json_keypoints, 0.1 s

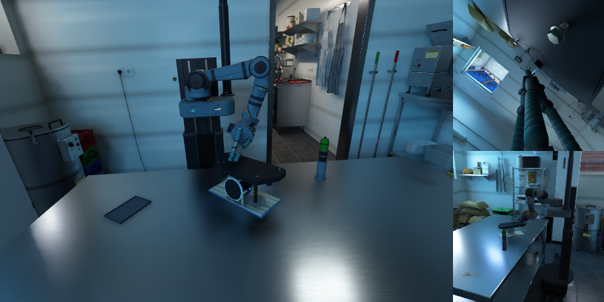R 522 158 178, 90 -34 -28, -23 17 -96, 12. Base. Camera 1293 115 512, -93 2 -37, 4 100 -5
{"arm": {"points": [413.9, 198.3, 211.2, 525.4, 155.1, 192.7, 518.0, 160.5, 162.5]}, "base": [0.0, 0.0, 0.000]}

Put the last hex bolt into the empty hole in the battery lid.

{"arm": {"points": [405.5, 187.5, 202.6, 520.6, 154.5, 187.1, 514.4, 156.4, 161.0]}}
